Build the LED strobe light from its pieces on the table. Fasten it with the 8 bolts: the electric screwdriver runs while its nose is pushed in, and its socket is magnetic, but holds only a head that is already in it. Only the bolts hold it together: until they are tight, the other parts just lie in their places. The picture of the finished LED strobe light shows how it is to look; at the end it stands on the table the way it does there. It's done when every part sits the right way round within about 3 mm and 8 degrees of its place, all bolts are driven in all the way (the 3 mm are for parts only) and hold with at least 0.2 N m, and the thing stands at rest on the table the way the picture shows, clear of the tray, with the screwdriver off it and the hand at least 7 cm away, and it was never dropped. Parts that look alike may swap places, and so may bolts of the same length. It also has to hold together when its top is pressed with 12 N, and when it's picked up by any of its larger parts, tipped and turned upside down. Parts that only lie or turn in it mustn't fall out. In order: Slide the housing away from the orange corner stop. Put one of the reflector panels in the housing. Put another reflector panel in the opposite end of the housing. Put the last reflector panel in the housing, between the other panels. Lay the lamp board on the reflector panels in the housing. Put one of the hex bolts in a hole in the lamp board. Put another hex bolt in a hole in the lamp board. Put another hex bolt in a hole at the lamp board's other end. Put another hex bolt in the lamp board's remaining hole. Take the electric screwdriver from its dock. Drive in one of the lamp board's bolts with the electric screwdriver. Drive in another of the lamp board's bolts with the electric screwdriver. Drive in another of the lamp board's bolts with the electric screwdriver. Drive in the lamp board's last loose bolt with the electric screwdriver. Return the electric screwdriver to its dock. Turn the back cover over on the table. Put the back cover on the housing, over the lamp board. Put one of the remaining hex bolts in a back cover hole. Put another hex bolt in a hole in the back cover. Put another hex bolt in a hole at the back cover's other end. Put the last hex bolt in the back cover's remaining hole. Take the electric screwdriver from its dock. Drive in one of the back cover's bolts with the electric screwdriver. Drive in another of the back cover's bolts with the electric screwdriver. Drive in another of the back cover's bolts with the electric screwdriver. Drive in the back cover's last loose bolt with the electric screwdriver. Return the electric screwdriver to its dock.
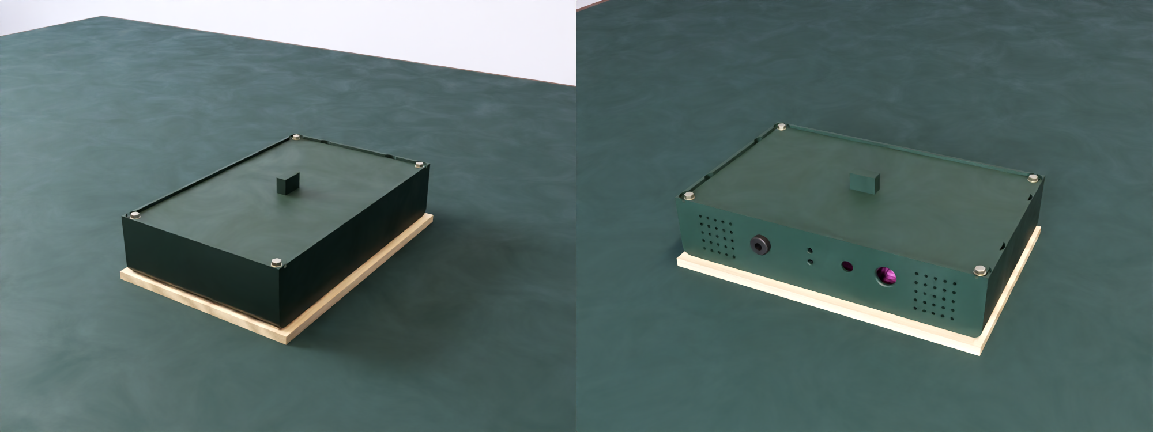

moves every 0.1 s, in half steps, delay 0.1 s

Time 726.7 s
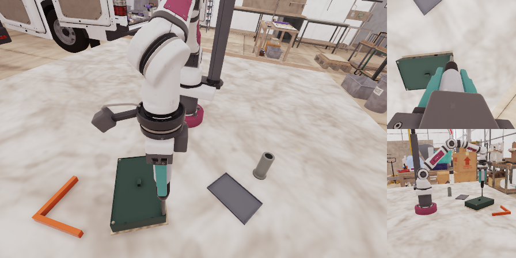C539 R492582305501600501504501400034

R497508503
R499510504
hold
R498510502
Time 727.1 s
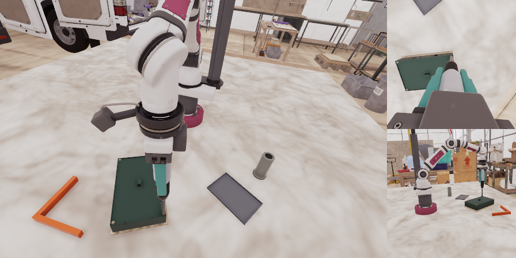C539 R491582305502600500504500400034

R496512501
hold
R497512503
hold
